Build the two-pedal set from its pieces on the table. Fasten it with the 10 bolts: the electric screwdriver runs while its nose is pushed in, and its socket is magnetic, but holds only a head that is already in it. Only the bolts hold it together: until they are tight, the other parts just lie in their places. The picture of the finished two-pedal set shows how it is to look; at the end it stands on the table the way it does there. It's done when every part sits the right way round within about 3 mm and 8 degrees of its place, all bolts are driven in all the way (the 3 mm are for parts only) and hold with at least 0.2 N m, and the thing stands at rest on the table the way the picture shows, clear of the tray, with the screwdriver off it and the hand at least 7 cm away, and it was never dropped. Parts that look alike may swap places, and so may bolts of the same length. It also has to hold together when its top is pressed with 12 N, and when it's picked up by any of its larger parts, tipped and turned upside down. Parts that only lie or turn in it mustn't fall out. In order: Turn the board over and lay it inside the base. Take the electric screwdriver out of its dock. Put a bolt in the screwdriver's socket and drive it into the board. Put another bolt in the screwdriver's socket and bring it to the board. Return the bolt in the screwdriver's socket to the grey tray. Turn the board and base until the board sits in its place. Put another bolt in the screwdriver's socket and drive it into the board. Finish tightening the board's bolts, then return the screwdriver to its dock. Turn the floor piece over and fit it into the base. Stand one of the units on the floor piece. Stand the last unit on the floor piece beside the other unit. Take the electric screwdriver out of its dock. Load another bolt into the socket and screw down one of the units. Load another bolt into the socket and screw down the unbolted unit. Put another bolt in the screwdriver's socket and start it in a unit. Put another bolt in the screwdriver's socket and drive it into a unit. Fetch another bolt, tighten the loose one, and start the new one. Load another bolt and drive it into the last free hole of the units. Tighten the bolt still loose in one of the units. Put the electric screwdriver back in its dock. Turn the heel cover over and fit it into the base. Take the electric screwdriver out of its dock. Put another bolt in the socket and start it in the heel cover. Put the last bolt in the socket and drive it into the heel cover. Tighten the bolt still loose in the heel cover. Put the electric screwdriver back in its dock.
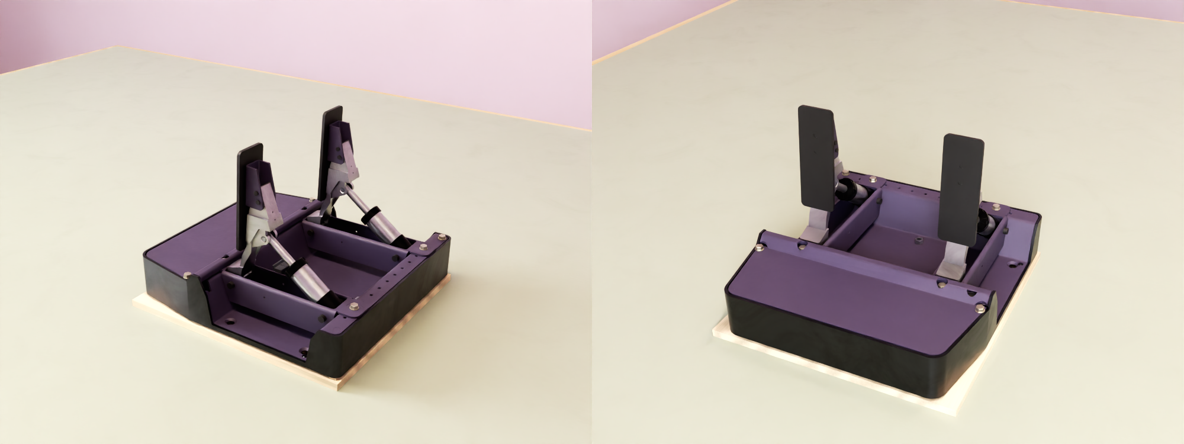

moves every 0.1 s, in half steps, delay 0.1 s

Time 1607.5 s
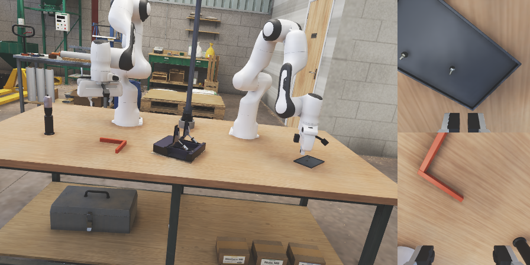C517 R385587591500600499415500448060e397469688 L639624596500600500479500402008e601480647

R398484512500524500500 L512510504
R398482517500524500500
R399482520501524502500 L499500498500500500500
R399482520501524502500
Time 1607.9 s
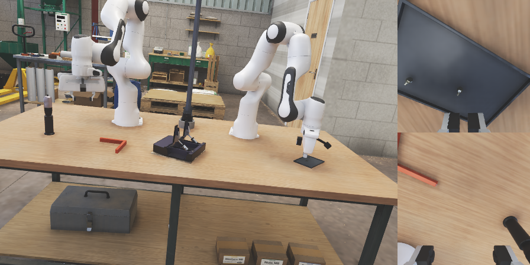C517 R364583594501600500407501464060e395469688 L643627597500600500473500404008e604482645

R402484522501524502500
R404484521501524502500 L500500500
R404484521501524502500
R404484523501524502500
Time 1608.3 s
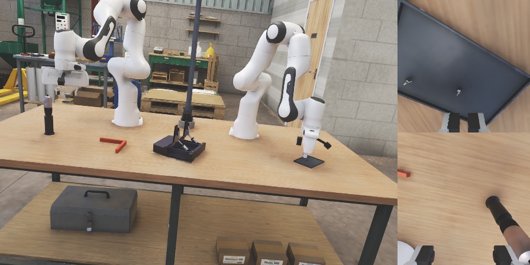C517 R342579598500600500402500481060e393469687 L643627597500600500473500404008e604482645

R412486522501522502500
R425488522501520502500
R445492517501514502500
R463494511500508500500
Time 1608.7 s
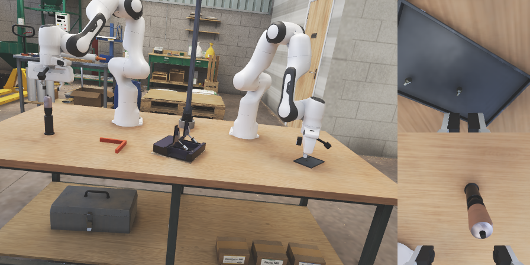C517 R324577603500600500400500497060e391469684 L643627597500600500473500404008e604482645

R483498506500504500500
hold
R500500500
hold
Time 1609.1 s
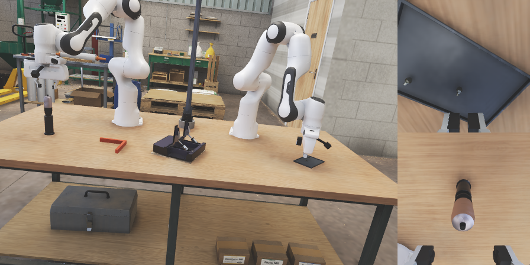C517 R319576605500600500400500502060e390469682 L643627597500600500473500404008e604482645

hold
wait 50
R500504500
R500508500
R502518499
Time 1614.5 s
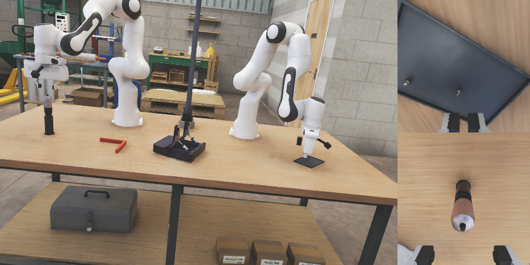C517 R319576604500600500400500502060e390469682 L643627597500600500473500404008e604482645

R502528499
R500540500
R500548500
R500550500
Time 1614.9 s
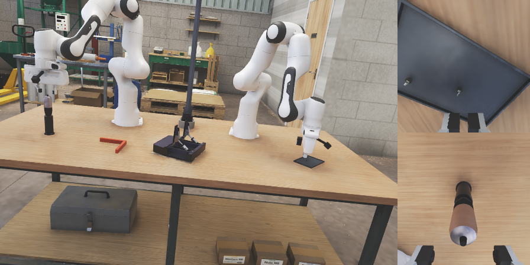C517 R319583604500600500400500502060e388469679 L643627597500600500473500404008e604482645

R501546502
R499538503
R500530500
R502520499
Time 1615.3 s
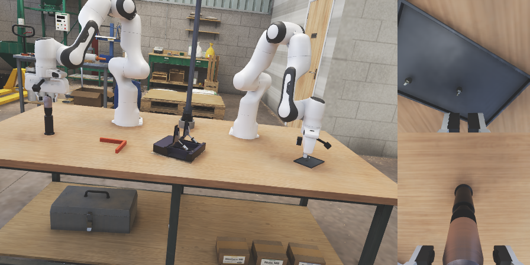C517 R319592605500600500400500501060e385470672 L643627597500600500473500404008e604482645

R502512499
hold
hold
hold
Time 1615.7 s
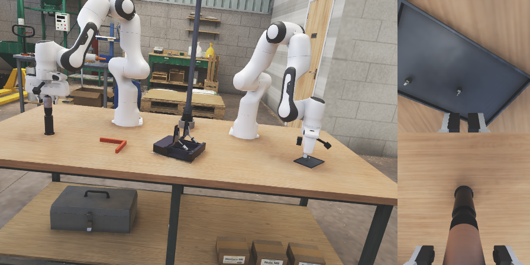C517 R319594604500600500400500501060e384471669 L643627597500600500473500404008e604482645

R500500500500500500497
hold
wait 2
R500500500500500500497
hold
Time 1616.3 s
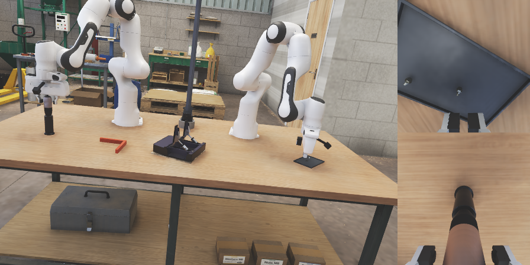C517 R319594604500600500400500501054e384471669 L643627597500600500473500404008e604482645

R500500500500500500497
hold
R500500500500500500497
hold
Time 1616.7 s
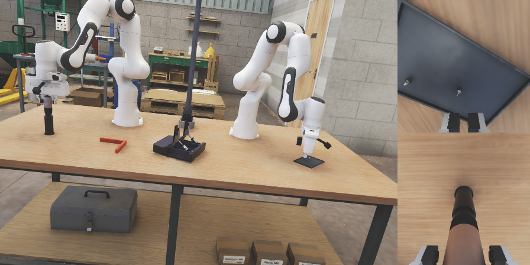C517 R319594604500600500400500501048e384471669 L643627597500600500473500404008e604482645

R500500500500500500497
hold
R500500500500500500497
hold
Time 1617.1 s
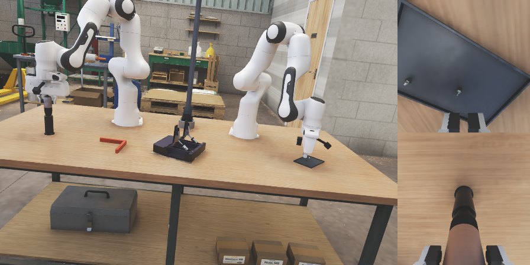C517 R319594604500600500400500502042e384471669 L643627597500600500473500404008e604482645

R500500500500500500497
hold
R500500500500500500497
hold
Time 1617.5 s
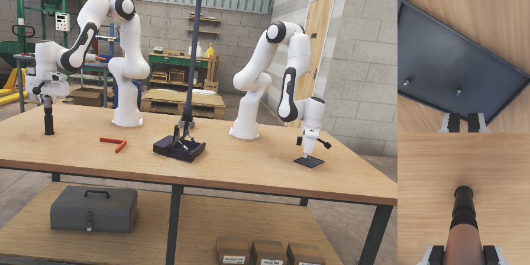C517 R319594604500600500400500502037e384471669 L643627597500600500473500404008e604482645

R500500500500500500497
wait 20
R500500500500500500490
R500500500500500500490
R500500500500500500490
R500498500
R500496500
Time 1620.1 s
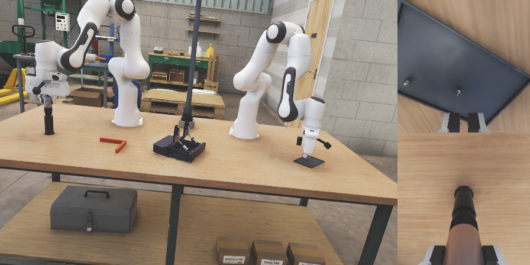C517 R319594604500600500400500502037e384471669 L643627597500600500473500404008e604482645

R500488500
R500476500
R499460498
R499442498
R497428499
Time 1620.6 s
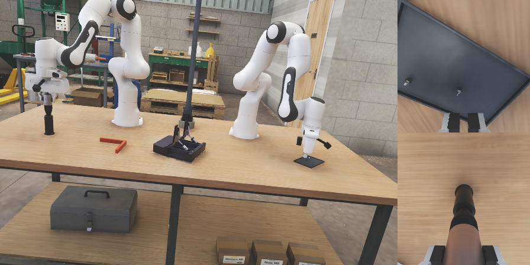C517 R319591605500600500400500501037e386470673 L643627597500600500473500404008e604482645

R498418501
R501420502
R500428500
R500446500
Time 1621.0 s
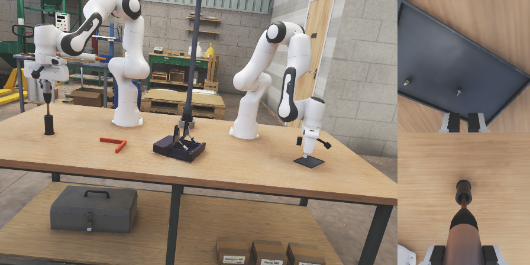C517 R319574604500600499400500502037e390469684 L643627597500600500473500404008e604482645

R500462500
R500480500
R500492500
hold
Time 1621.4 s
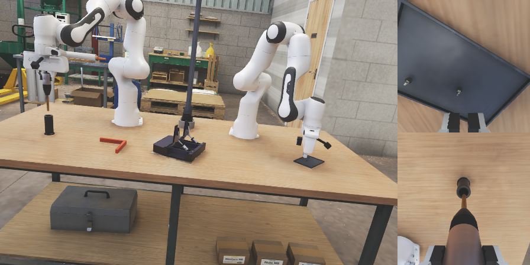C517 R319566605500600500400500502037e392469688 L643627597500600500473500404008e604482645

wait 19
L501502502500502500500
L503504503500508500500
L503506503500516500500
L506510504500524500500
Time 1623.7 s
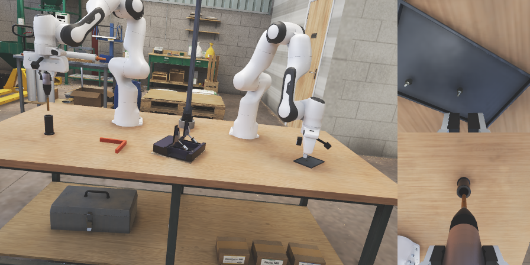C517 R319566605500600500400500502037e392469688 L643627597500600500470500405008e605482645

L508516506501528502500
L508518506501524502500
L505516502500518500500
L501512502
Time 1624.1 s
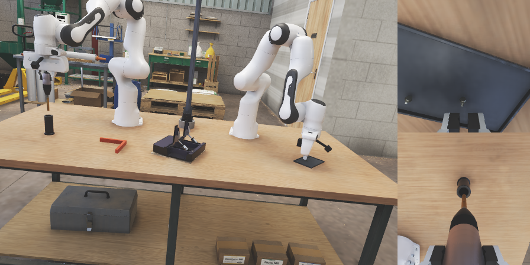C517 R319566605500600500400500502037e392469688 L644630598499600500453500412008e608484644

L501508502
L500506500500500500500
L500508500
hold
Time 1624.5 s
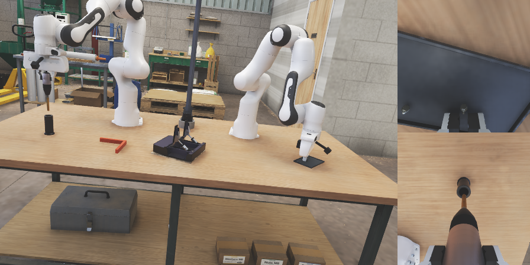C517 R319566605500600500400500502037e392469688 L645632599500600500450500414008e609485643

L500504500
hold
hold
L498500501
L498500501500500500497
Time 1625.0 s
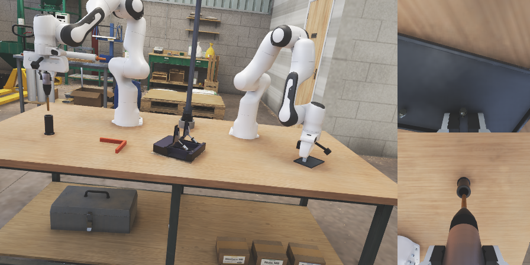C517 R319566605500600500400500502037e392469688 L645633598500600500450500414008e610486643

hold
hold
hold
hold
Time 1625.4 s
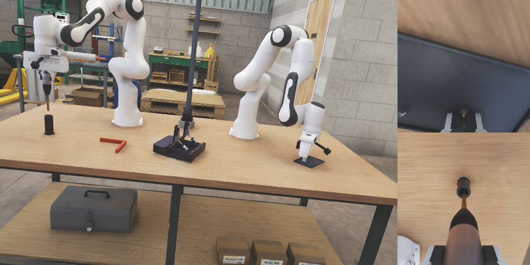C517 R319566605500600500400500502037e392469688 L644633598500600500450500414003e610486643

hold
L500500500500500500497
hold
L500496500
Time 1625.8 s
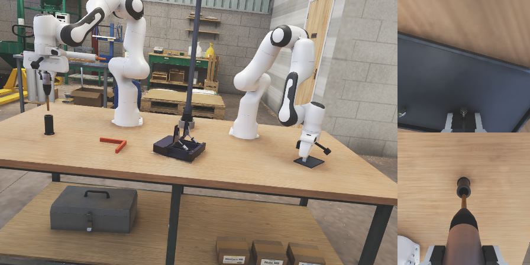C517 R319566605500600500400500502037e392469688 L644633598500600500450500414002e610486643

L500490500500500500506
L500486500
L502482499
L502482499
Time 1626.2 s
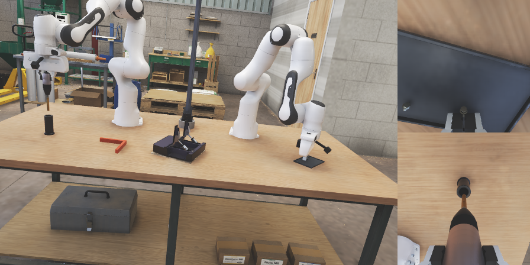C517 R319566605500600500400500502037e392469688 L644631599500600501450500414002e609485644

L501484497
L500492500
hold
hold
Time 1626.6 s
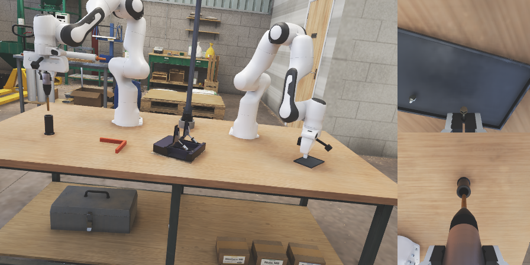C517 R319566605500600500400500502037e392469688 L645628598500600500450500414002e607483646

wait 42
L500498500500500500490
R508496499 L496494499500496500500
R520496495501500497500 L487490498501488502500
R537494489501500496500 L475482496501478504500
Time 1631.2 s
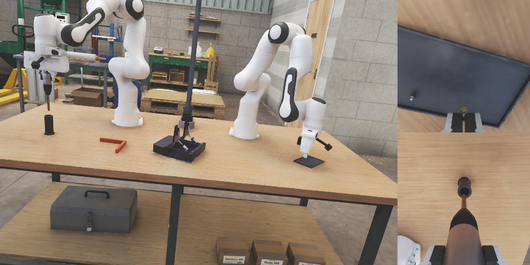C517 R320566605500600500400500502037e392469688 L644627598500600500452500412002e607483646

R552494486500500494500 L465474495502466506500
R569490485500500494500 L456472496503456508500
R581492482499500492500 L450474496504448511500
R586490481499498490500 L447474495504446511500
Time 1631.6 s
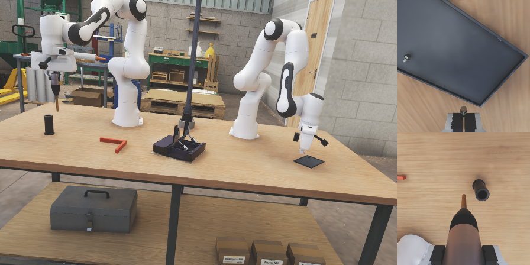C517 R333565601504600500400504502037e394469692 L636622597495600501478500402002e602479650

R588492484500498489500 L447474493506444511500
R586490485500500489500 L446476491508444510500
R585488483500500489500 L446476491508446512500
R585488481500500489500 L446476491508446512500
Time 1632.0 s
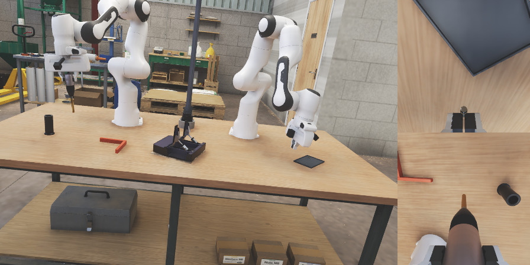C517 R349563599510599500401510502037e397470697 L626617596488599501516503401002e595475654

R585488481499500490500 L446478491510444511500
R583488484499500490500 L449478492512446511500
R583490484500500489500 L449478492512446511500
R586492485500500489500 L449478494512446511500
